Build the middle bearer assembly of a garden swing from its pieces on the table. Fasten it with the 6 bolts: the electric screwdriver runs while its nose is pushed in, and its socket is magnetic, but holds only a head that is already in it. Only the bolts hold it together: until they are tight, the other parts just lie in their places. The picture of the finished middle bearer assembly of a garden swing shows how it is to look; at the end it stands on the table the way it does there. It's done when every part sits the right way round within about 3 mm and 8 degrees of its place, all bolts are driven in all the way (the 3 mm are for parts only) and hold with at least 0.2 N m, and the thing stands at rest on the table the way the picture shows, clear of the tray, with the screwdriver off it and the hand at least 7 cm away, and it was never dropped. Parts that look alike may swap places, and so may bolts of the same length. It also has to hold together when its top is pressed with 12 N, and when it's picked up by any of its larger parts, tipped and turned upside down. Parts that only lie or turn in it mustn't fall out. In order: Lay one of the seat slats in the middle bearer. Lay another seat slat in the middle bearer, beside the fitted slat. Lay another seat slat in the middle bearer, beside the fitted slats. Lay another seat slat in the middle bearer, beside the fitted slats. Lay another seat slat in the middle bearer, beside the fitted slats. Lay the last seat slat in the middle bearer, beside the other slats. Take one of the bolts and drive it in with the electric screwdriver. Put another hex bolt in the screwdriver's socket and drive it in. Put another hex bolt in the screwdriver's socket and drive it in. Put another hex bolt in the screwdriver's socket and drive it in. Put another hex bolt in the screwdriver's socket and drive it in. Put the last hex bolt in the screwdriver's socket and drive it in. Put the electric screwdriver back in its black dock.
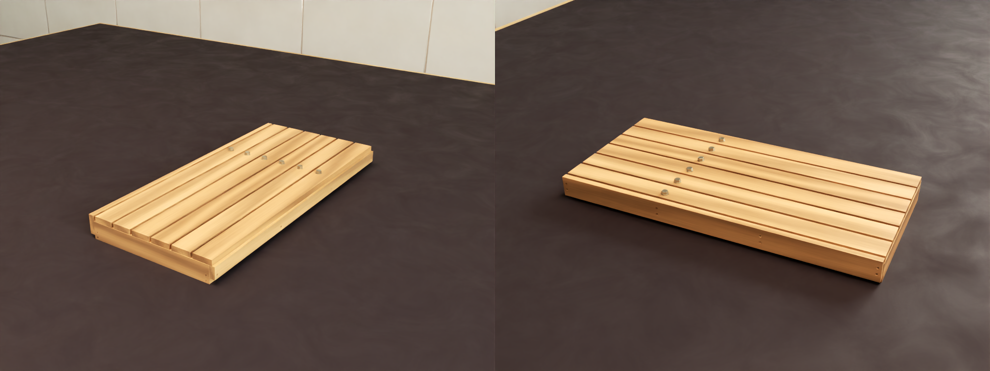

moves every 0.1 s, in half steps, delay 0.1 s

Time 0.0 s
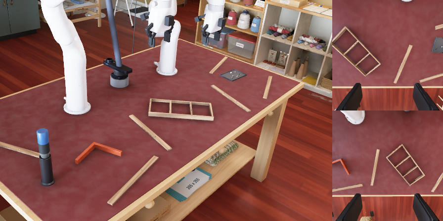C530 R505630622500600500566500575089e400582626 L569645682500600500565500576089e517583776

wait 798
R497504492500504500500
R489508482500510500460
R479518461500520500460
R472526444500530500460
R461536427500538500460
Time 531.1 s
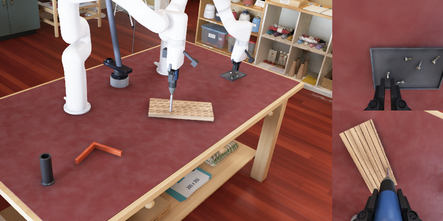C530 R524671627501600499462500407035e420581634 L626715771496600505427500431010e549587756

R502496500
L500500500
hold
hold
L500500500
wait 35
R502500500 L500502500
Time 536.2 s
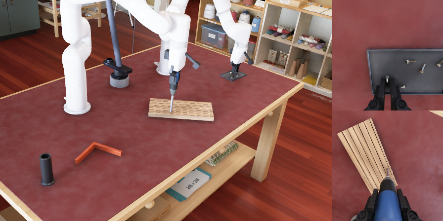C530 R525672627498600500462499407035e424582633 L625718771497600504427500431010e551588756

hold
hold
R500512498
hold
hold
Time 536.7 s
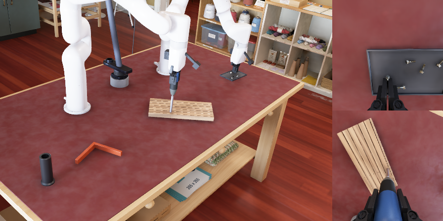C530 R525673627498600499462499407035e424582633 L625718771497600504427500431002e551588756

R498508500
R498510500
hold
hold
R498510498
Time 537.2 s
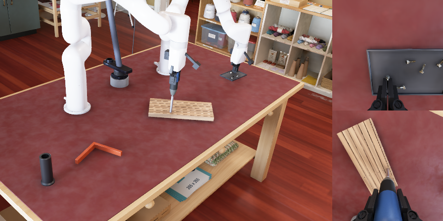C530 R525673627498600499462499407035e424582633 L625718771497600504427500431002e551588756

hold
hold
R498512498
hold
R498510500
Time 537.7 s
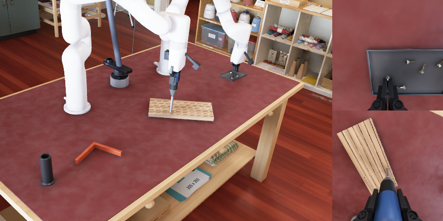C530 R525673627499600500462499407035e424582633 L625718771497600504427500431002e551588756

hold
R496510501
R496510501
hold
hold
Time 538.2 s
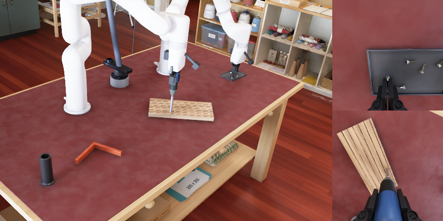C530 R525673627499600499462499407035e423582633 L625718771497600504427500431002e551588756

R498510500
hold
hold
hold
hold
